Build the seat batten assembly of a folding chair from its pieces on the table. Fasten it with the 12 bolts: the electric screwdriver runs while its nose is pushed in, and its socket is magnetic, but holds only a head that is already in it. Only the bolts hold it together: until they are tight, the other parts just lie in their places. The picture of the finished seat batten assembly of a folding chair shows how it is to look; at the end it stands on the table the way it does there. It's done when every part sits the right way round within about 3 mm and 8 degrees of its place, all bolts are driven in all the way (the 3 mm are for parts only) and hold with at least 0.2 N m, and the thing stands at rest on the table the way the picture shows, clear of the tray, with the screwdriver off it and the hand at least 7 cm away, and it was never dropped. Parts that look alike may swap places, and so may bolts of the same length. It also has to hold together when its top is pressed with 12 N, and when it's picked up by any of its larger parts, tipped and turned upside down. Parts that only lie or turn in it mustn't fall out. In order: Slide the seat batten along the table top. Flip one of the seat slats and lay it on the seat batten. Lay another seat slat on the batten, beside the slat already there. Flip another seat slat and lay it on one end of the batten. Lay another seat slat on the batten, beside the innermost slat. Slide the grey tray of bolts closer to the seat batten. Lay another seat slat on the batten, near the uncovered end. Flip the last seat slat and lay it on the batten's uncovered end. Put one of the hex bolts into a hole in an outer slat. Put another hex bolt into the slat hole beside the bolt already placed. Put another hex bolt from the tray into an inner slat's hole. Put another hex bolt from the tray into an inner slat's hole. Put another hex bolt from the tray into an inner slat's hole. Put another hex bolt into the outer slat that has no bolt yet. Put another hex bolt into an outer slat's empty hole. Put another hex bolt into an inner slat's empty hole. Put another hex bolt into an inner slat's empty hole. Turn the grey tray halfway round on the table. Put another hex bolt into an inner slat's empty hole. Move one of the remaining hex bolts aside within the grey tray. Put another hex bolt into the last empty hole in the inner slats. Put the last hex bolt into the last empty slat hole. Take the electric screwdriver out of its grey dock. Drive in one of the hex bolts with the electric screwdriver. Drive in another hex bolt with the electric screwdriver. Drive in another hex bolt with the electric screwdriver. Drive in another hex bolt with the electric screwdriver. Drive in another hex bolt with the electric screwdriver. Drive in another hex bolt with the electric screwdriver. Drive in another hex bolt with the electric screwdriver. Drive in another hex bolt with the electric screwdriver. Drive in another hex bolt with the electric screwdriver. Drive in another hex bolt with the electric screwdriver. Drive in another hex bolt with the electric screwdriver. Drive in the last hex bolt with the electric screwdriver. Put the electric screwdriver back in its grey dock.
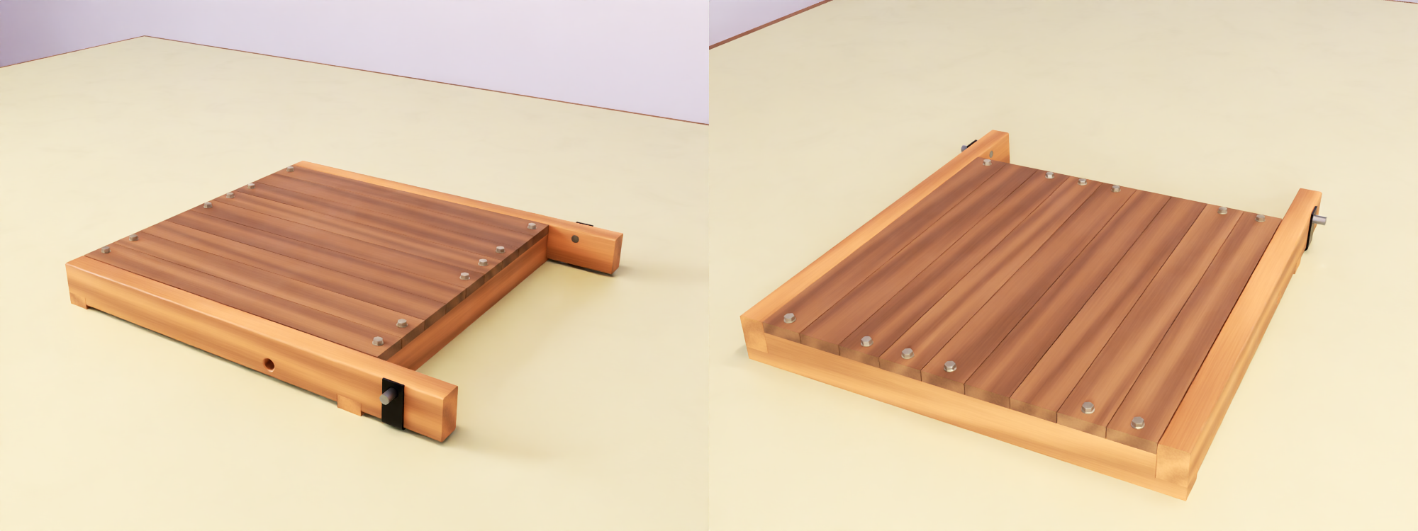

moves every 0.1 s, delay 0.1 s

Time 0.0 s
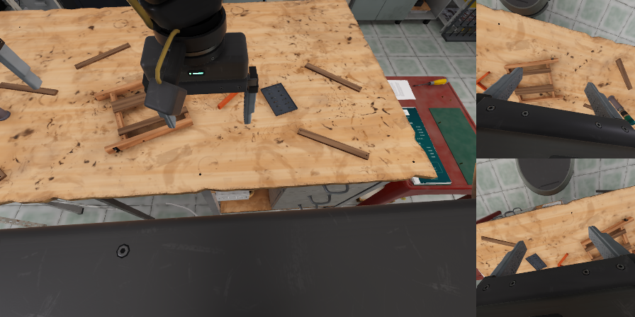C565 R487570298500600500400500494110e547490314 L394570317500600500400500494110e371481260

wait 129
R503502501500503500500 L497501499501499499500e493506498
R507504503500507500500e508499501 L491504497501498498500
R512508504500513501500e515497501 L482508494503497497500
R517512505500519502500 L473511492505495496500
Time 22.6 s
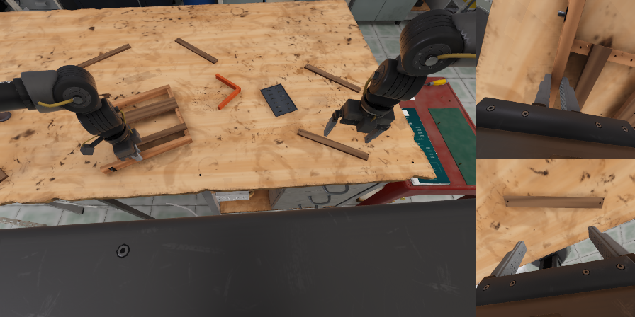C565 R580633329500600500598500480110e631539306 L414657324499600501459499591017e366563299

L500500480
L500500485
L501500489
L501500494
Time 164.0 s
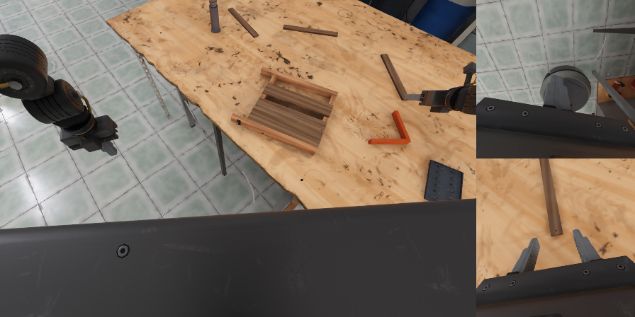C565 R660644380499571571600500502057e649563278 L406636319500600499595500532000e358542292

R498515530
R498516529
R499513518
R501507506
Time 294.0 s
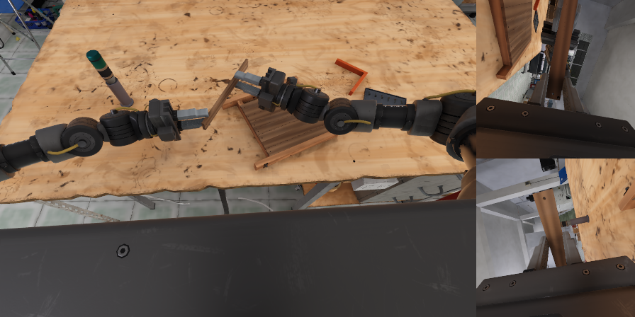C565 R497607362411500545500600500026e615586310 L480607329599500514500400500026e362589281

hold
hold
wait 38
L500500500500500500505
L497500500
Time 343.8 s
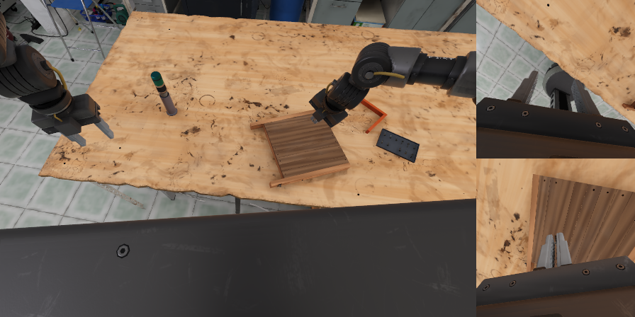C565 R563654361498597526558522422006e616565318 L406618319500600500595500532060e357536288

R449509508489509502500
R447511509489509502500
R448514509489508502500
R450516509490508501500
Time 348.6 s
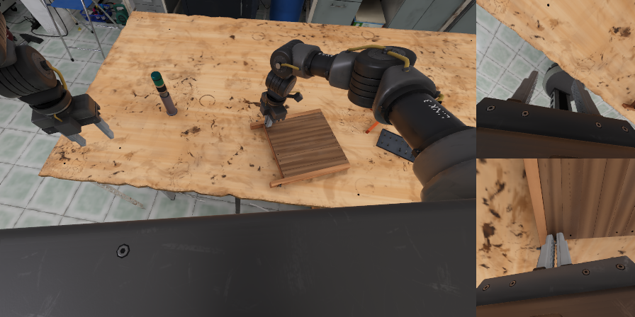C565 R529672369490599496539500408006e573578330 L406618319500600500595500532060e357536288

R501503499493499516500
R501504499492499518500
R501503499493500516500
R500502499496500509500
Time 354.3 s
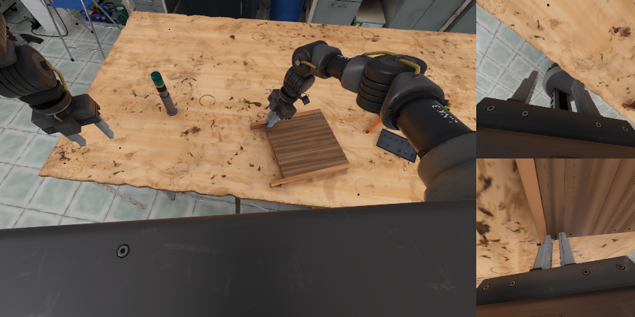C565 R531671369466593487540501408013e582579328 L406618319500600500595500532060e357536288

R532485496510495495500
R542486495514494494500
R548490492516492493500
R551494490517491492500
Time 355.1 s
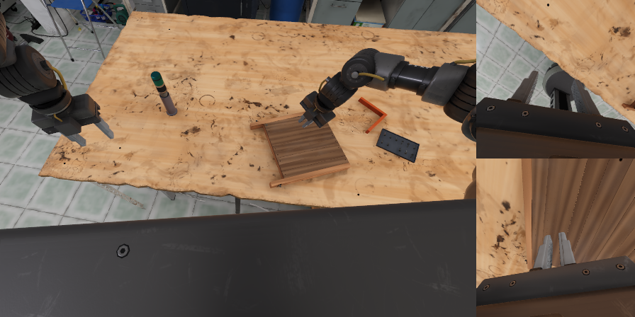C565 R567663363485596522561527425013e624572310 L406618319500600500595500532060e357536288

R554501492516493490500
R554503492515494489500
R553504491513495488500
R553504490510497486500
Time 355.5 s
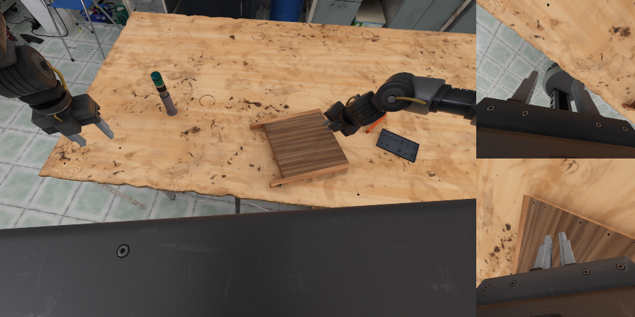C565 R589664359496590543572532439013e638571294 L406618319500600500595500532060e356536288

R553504490509500485500e518496475
R555505490508501484500
R558506489507501483500
R557507487507501484505
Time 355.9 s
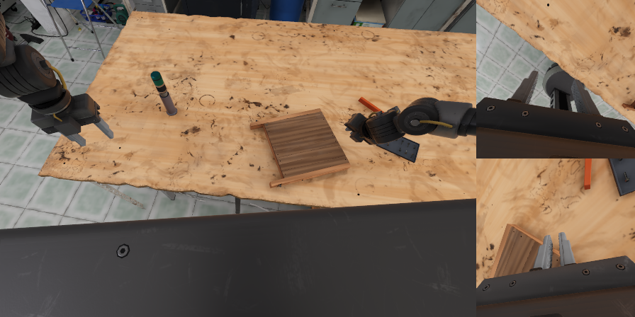C565 R609665356513584553578524443013e644570286 L406618319500600500595500532060e357536288

R555510486507502484500
R554512486507502484508
R551513490507501485500e502507491
R546512493506501486506
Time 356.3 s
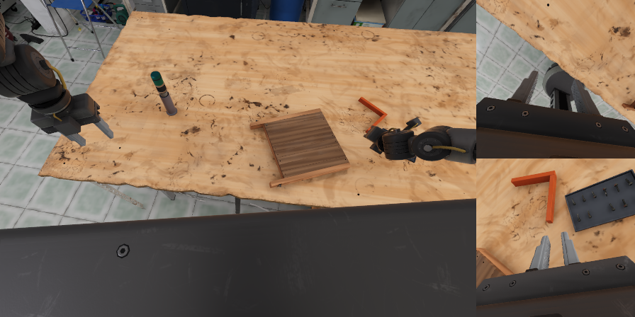C565 R635670350535572560581509442021e648572276 L406618319500600500595500532060e356536289

R536512495505501489500
R524511496503500492500
R513509498502500496500
R505506499
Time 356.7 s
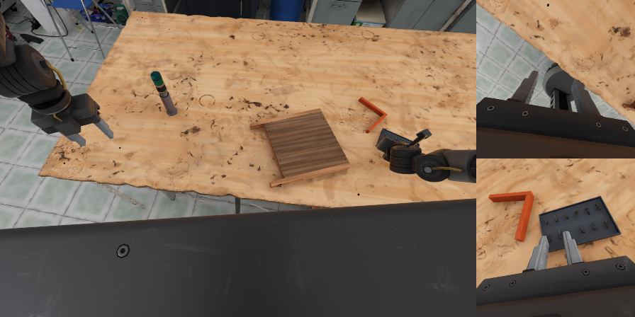C565 R649675347545563564582500442027e646575276 L406618319500600500595500532060e356536288

R500502500501500499500
R499501500501500499504
R499500500500500500500
R500500500500500500497
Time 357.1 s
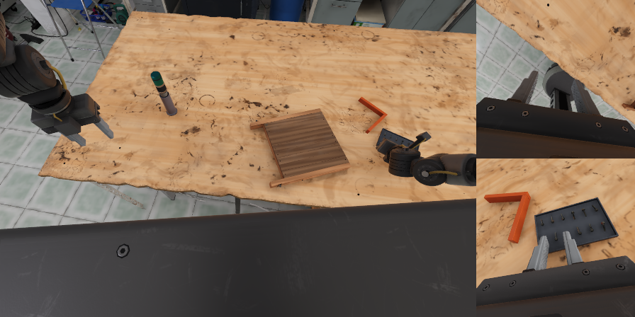C565 R649676347546562564582500442031e646576277 L406618319500600500595500532060e357536288

hold
hold
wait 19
R501500501500500500484
R502501503
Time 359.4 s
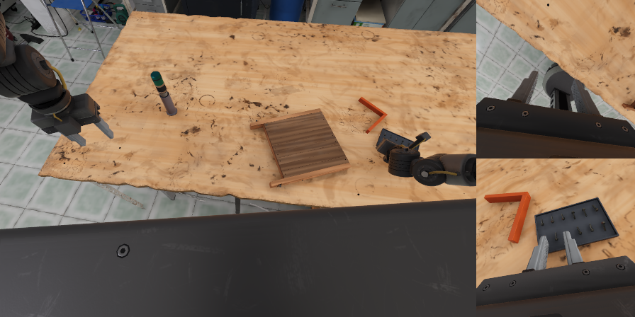C565 R649676347546562564582500442028e646576277 L406618319500600500595500532060e357536288

R502501504
R502501504
R502501504
R502501504500499501500
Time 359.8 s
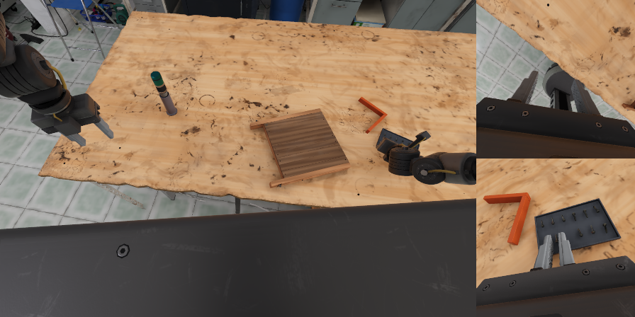C565 R650676349546562564582500442012e646577277 L406618319500600500595500532060e357536288

R502502503
R503503502
R501504501
R500504500
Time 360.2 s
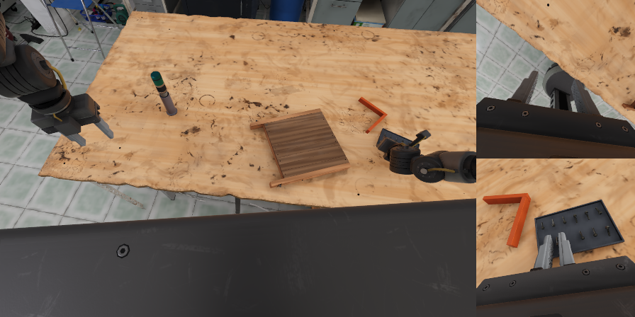C565 R651677350544562565582501443012e645578278 L406618319500600500595500532060e356536288

R500504500
R500505500
R500504500
R500504500
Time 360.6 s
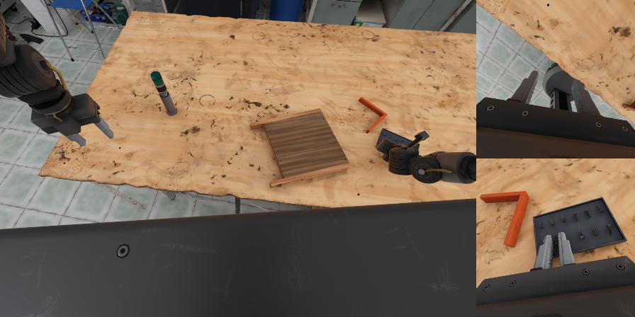C565 R651679350544562565582501443012e645579278 L406618319500600500595500532060e357536288

R500504500
R500500500
R500500499
hold
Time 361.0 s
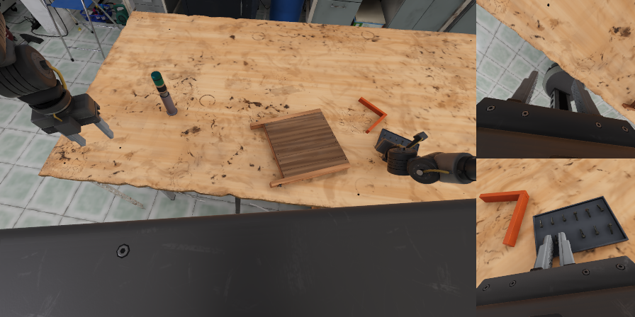C565 R651679350545562565582501443012e645579279 L406618319500600500595500532060e357536289

R500500500
hold
hold
R500500500500500500488
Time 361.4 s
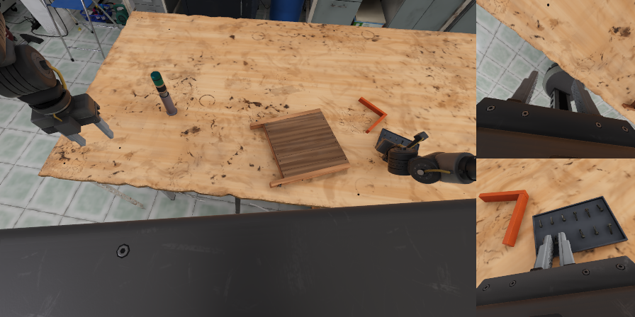C565 R651679350544562565582501443012e644579278 L406618319500600500595500532060e357536289

hold
hold
hold
hold
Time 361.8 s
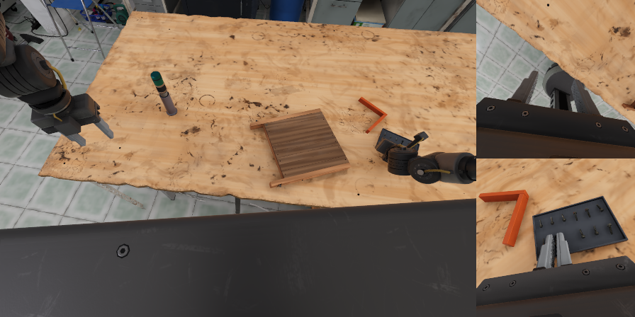C565 R651679350544562565582501443006e644579278 L406618319500600500595500532060e357536288

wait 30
R500499500
R500497500
R497493501499500501500
R490487501498500502500
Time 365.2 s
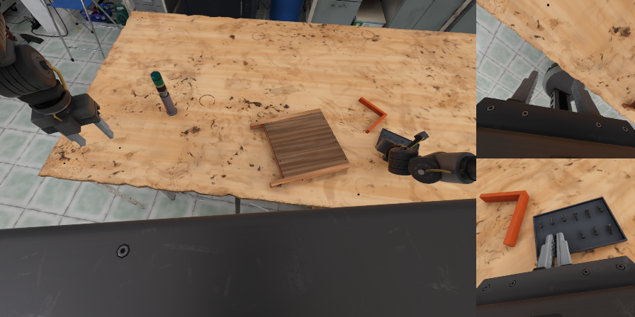C565 R651679350544562565582501443006e645579278 L406618319500600500595500532060e356536288

R482480502498499504500
R473476503497498507500
R464474504495497510500
R457475503494497512500
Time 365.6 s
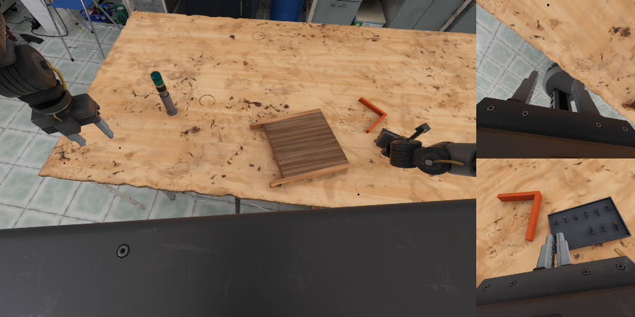C565 R640669351537569562583506445006e648571276 L406618319500600500595500532060e356536289

R453477503493497513500
R451478505493497514500
R450479506493497514500e496489515
R448482507492497514500
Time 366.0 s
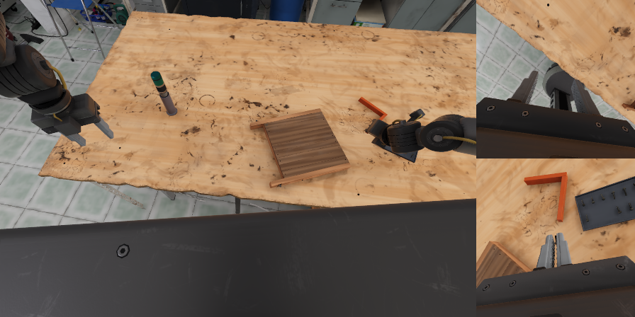C565 R620659353520580557583517448006e648566278 L406618319500600500595500532060e357536288

R447485507492496514500
R446486506492497514500
R446487504492497514500
R448490502491498512500
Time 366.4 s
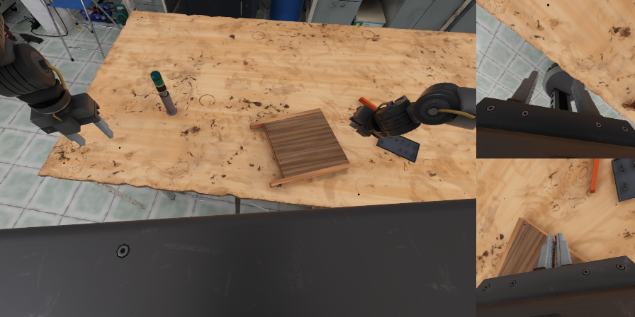C565 R598653356500587549581528449006e644564287 L406618319500600500595500532060e357535288

R449494500490499509500e479498533
R447497502489501506500
R447501504489503503500
R447503505488504501500
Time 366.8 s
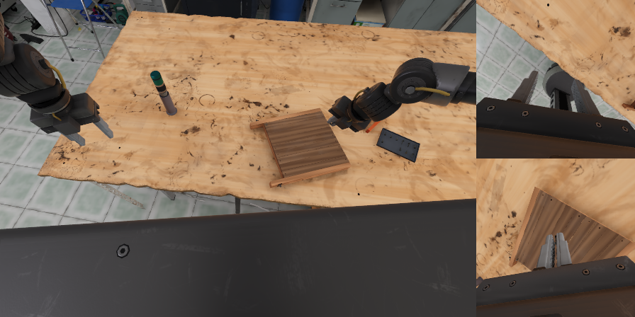C565 R576651356492593535578528444006e632564303 L406617319500600500595501532060e356535288

R450505506488505499500
R452508505488505499500
R451512505488504499500
R452516503488504499500e444507530
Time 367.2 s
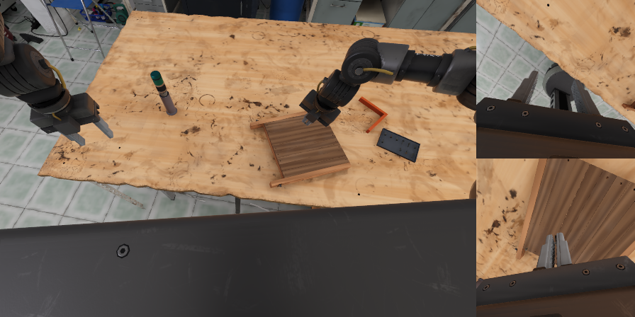C565 R559654358494598521574518436006e617566317 L406617319500600500595500532060e357535288

R451518502488504499500
R452519501489504499500
R457520501491504499500
R466518501493503500500
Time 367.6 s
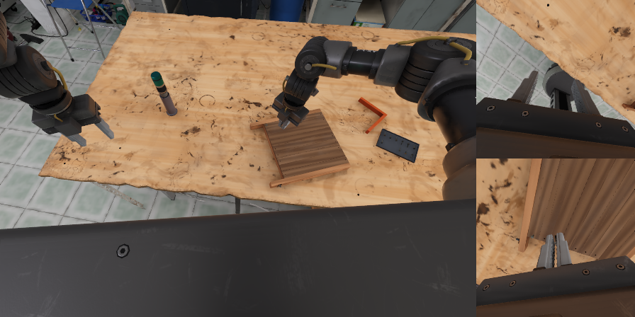C565 R537663360496600503570505429006e588573329 L406618319500600500595500532060e357536288

R476515501495502500500
R486511501497501500500
R494507501
R498503501
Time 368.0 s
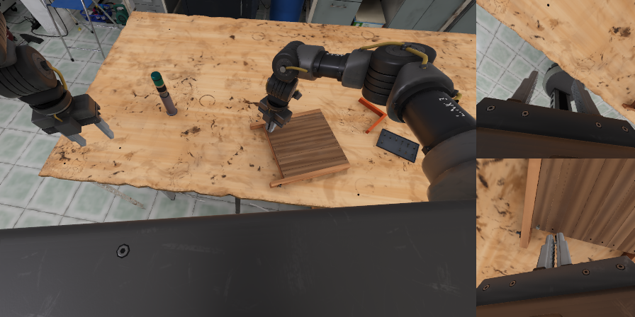C565 R529668360496600498569501427006e578576330 L406618319500600500595500532060e357536288

hold
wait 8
R501501500
R501502502
R502503503
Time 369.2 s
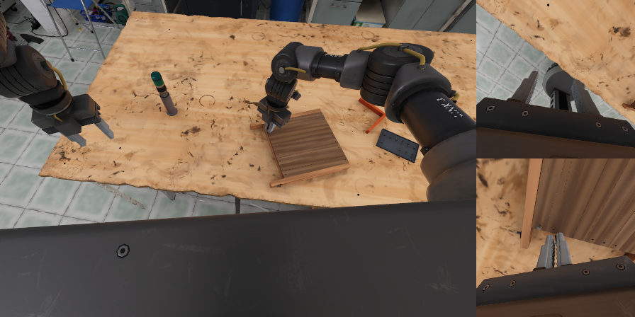C565 R529669360496600498569501427006e578576330 L406618319500600500595500532060e357536288

R502503504
R502503504
R503502504
R503503503
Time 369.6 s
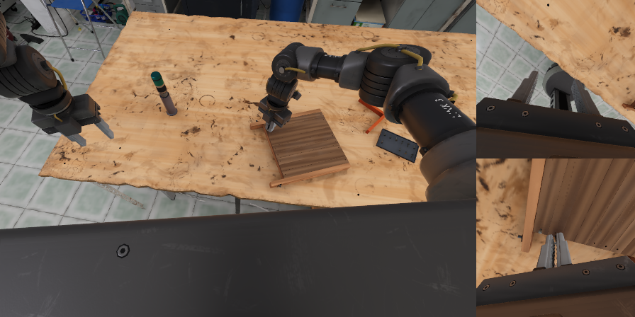C565 R530670362496600498569501427006e577576330 L406618319500600500595500532060e357536288

R502503503
R501504502
R500504501
R500504500
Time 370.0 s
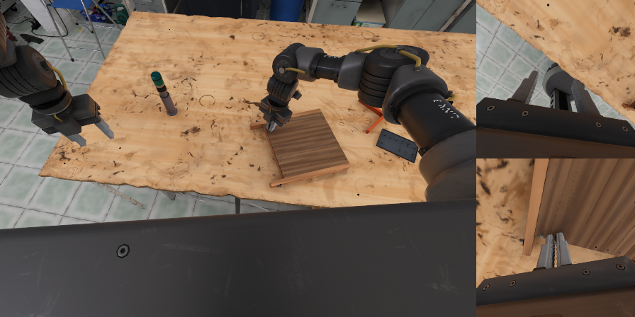C565 R531671363496600498569501427006e576577330 L406618319500600500595500532060e357536288

R500500500
hold
hold
hold
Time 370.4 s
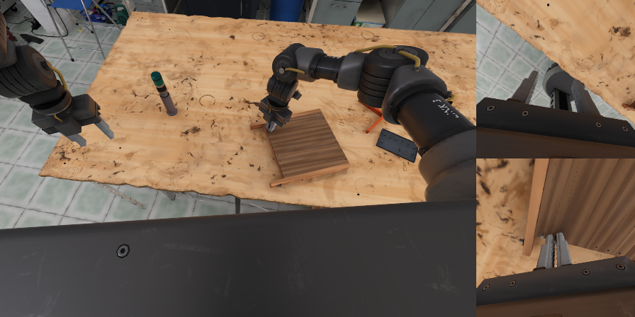C565 R531671363496600498569501427006e576577330 L406618319500600500595500532060e357536288

hold
hold
hold
R500500499499501499500
